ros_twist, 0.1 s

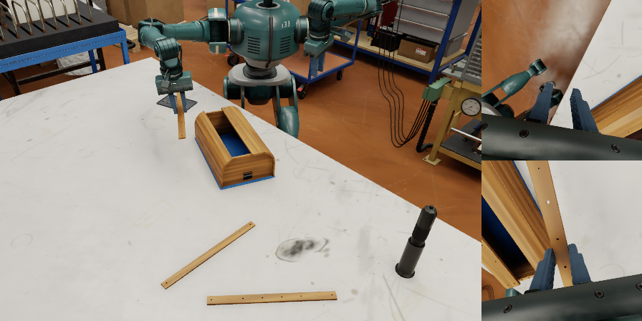R 529 -352 940, -3 11 -99, 6 -99 -11, 21. L 469 111 1039, -11 11 -99, 72 -68 -16, 27. Base. Camera 1679 -259 1586, -80 8 -60, 9 100 1

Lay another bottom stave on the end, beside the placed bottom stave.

right_twist: {linear: {x: 0.044, y: 0.231, z: 0.010}, angular: {x: 0.10, y: -0.01, z: 0.39}}
right_gripper: {position: 0.020}
left_twist: {linear: {x: 0.000, y: 0.000, z: 0.000}, angular: {x: 0.00, y: 0.00, z: 0.00}}
left_gripper: {position: 0.027}
cmd_vel: {linear: {x: 0.000, y: 0.000}, angular: {z: 0.00}}
